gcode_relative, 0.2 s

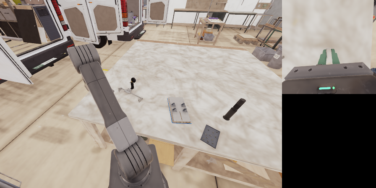R 568 175 45, -8 -17 -98, -90 43 0, 16. Base. Camera -86 -9 736, 73 -10 -68, -13 -99 0

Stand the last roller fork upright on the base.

G91 G1 X-2.3 Y-4.2 Z0.1 A7.2 B-3.4 C-0.1 S0.2
